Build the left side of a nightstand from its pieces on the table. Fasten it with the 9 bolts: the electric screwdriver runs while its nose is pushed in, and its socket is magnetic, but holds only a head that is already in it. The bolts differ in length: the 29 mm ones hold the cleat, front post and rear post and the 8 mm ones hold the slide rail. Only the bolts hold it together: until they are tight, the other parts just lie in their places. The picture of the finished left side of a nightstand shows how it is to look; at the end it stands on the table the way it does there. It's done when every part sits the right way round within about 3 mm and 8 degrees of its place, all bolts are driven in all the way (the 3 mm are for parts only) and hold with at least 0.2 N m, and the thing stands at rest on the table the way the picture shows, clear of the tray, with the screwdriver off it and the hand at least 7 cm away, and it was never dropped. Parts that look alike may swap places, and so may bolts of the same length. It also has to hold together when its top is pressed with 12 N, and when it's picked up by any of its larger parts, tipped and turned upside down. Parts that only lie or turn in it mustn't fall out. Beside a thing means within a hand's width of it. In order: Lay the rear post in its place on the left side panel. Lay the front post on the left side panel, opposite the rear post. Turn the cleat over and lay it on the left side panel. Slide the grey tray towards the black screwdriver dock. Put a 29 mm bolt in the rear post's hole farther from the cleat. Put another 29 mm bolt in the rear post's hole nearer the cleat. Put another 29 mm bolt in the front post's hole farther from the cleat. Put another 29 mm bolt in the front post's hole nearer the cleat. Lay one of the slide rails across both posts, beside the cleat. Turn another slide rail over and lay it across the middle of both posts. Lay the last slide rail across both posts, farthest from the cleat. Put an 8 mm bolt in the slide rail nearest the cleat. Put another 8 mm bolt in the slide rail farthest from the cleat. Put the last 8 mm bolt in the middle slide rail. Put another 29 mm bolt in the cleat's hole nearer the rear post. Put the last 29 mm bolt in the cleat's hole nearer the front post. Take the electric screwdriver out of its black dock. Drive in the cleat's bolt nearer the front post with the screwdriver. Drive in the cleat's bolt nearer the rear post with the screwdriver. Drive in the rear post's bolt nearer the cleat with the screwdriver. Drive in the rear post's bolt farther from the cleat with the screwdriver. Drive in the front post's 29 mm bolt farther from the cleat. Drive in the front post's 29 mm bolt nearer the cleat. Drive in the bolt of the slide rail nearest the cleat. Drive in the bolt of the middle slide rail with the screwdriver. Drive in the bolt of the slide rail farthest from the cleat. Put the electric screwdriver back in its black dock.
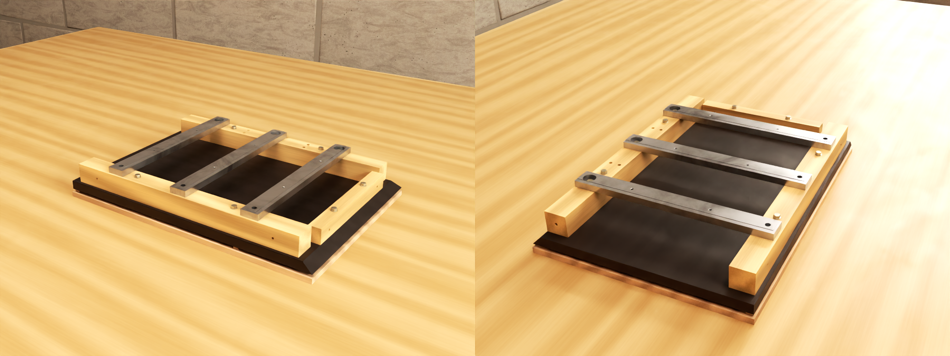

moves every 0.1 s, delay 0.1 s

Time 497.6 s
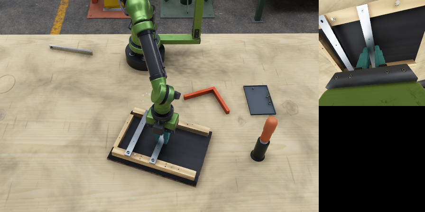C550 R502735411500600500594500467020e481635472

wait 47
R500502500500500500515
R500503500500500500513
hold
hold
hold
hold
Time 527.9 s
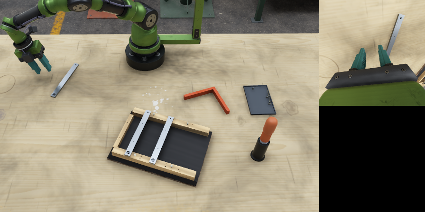C550 R382736496523597502597477509038e436645485

R481498500497485517500
R489497500498491511500
R495498500499496505500
R498499500500499502505
hold
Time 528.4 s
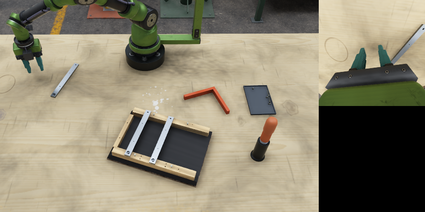C550 R374735496500600500596500528038e442640486

R500500500500500500500
R500500500500500500497
hold
hold
hold
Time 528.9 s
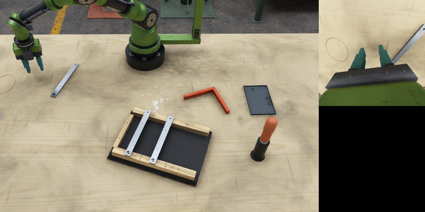C550 R374735496500600500596500528040e442640486

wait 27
R502501500500501500500
R507502499500504500500
R513503497500508500503
R523505496500514500500
R532508496500519500497e521494489
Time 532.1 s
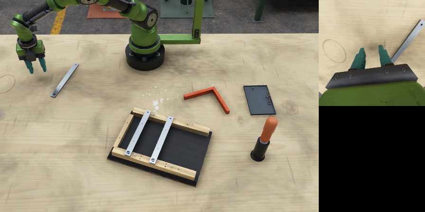C550 R378736495500600500598500520040e444639485

R538509496500523500500
R540508495500524499496
R538507493500523499500
R532506493500520500500e524497489
R523504495500515500500
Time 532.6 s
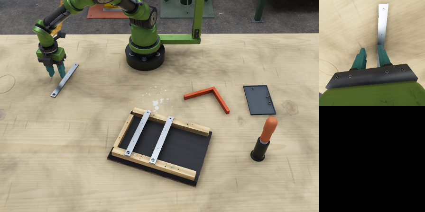C550 R398740492500600500598500479036e457635480

R513503498500509500500
R506501499500504499500
hold
hold
hold
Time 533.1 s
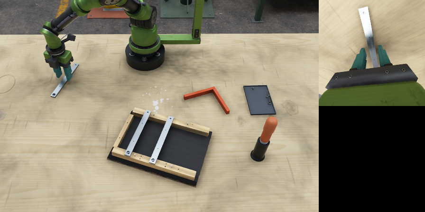C550 R403741492500600500594500467036e462634477

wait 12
R500502500
R499506500
R499509500
R500510500
R500508500
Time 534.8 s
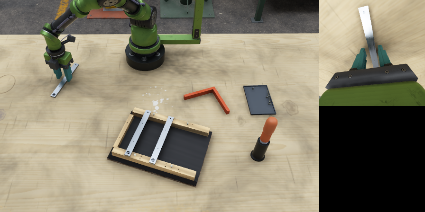C550 R403743492500600500594500467036e461636477

hold
R500501500
R500500500500500500464
hold
hold
hold
